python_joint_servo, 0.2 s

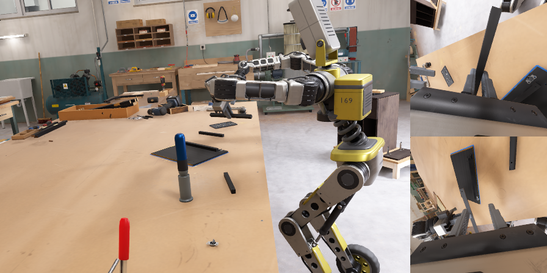R joints 106 28 -108 67 -33 62 25, 555 -39 207, 0 71 -71, 0 -71 -71, 45. L joints 102 46 -101 96 -56 59 -136, 478 96 160, 3 -60 -80, -5 79 -60, 14. Torso joints 304. Base. Camera -479 1525 521, 60 -76 -26, -80 -60 -8
right.servo_j([1.856, 0.481, -1.889, 1.174, -0.569, 1.081, 0.438])
right.gripper.move(0.045)
left.servo_j([1.773, 0.809, -1.754, 1.671, -0.983, 1.030, -2.371])
left.gripper.move(0.014)
torso.move(0.304)
base.move(0.000, 0.000, 0.000)

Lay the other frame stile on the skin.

right.servo_j([1.857, 0.481, -1.888, 1.173, -0.568, 1.082, 0.438])
left.servo_j([1.744, 0.710, -1.714, 1.642, -0.951, 0.970, -2.358])
left.gripper.move(0.000)
